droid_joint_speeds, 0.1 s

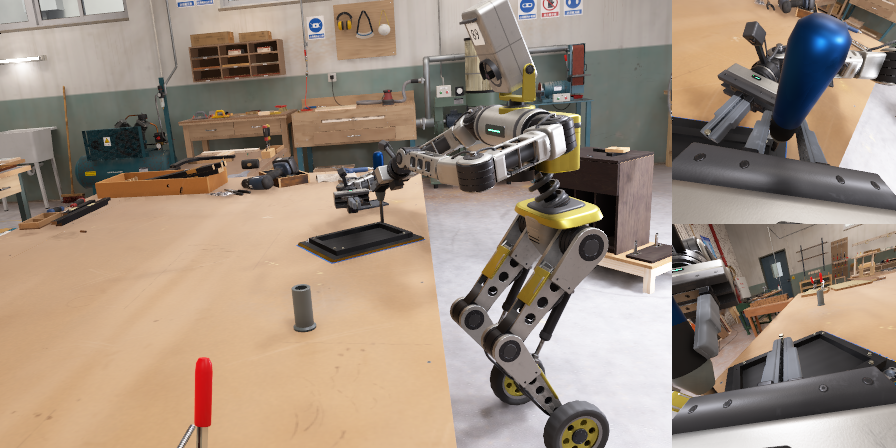R joints 50 41 -59 70 -24 62 -99, 523 -100 100, 8 100 0, 100 -8 0, 2. L joints 79 24 -86 104 -105 33 7, 435 -130 142, 20 -83 -52, -97 -23 0, 34. Torso joints 300. Base. Camera 937 1622 521, -19 -95 -26, -97 22 -8

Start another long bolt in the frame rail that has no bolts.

[0.00, 0.00, 0.00, 0.01, 0.00, -0.01, 0.00, 0.96, 0.06, 0.01, 0.05, 0.01, 0.08, 0.05, -0.01, 0.78, 0.000, 0.000, 0.000, 0.00]
